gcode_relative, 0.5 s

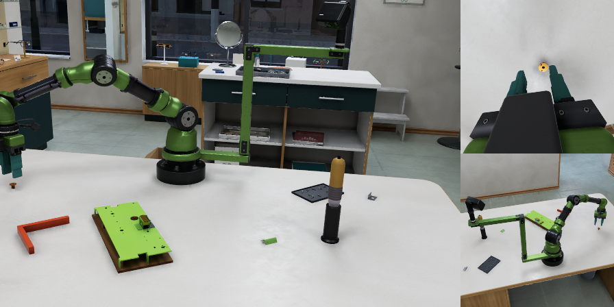R 235 -486 61, 0 1 -100, -44 -90 -1, 43. Camera 1586 345 612, -95 -10 -31, -12 99 4

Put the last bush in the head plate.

G91 G1 X-6.7 Y-8.1 Z-10.6 A-0.2 B0.3 C-2.5 S43.3
